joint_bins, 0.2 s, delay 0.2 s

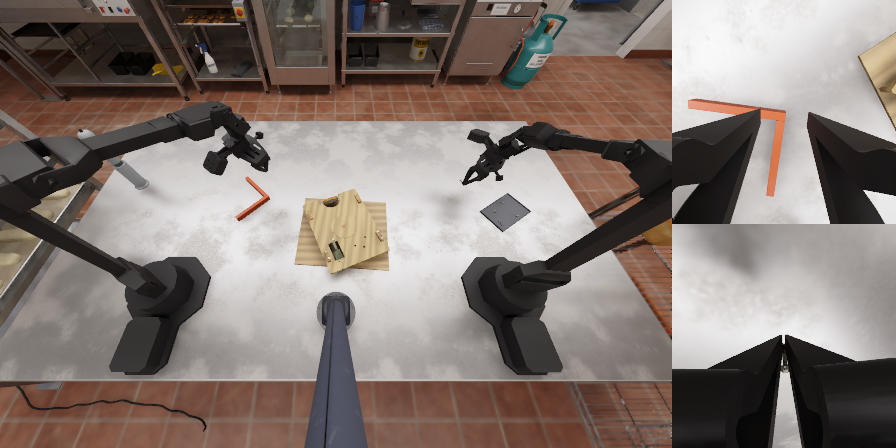R joints -7 7 116 24 59 125, 414 -440 823, 3 34 -94, -59 76 26, 2. L joints 35 5 100 1 64 -6, 401 230 904, 15 -13 -98, -64 -77 0, 30. Head 0 60. Camera -93 0 1412, 50 0 -87, 0 -100 0

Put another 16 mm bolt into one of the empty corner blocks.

139 137 119 147 131 108 0 137 138 115 132 117 134 59 128 128
